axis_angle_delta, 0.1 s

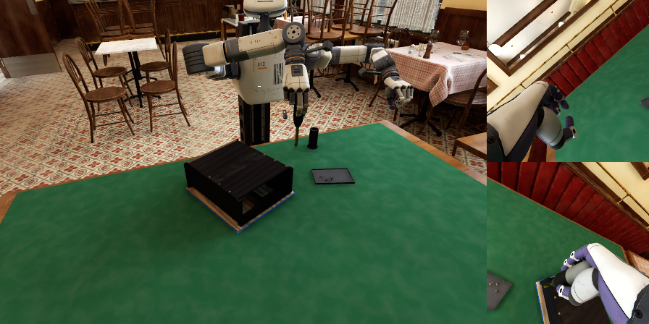R 602 -86 1074, -2 3 -100, 94 -33 -2, 25, tips 16 23 124, 24 63 126, 7 65 125, -11 43 56, -22 41 51. L 559 340 986, 48 -12 -87, -84 23 -49, 6, tips 17 -32 106, 18 -62 108, 6 -43 74, -10 -40 66, -21 -39 60. Base. Camera 1361 -492 1441, -80 22 -55, 29 96 -4

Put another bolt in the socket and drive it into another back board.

right position: -0.1 0.0 -1.9; rotation: 0.78 -0.37 -0.50 0.2; gripper: 1.1; thumb: 0.1 2.4 -0.7; index: -0.2 -1.0 -0.3; middle: -0.1 -1.4 -0.6; ring: 0.0 0.0 0.0; little: 0.0 0.0 0.0
left position: 0.0 0.0 -2.0; rotation: -0.12 -0.98 -0.12 0.1; thumb: 0.0 0.0 0.0; index: 0.0 0.0 0.0; middle: 0.0 0.0 0.0; ring: 0.0 0.0 0.0; little: 0.0 0.0 0.0
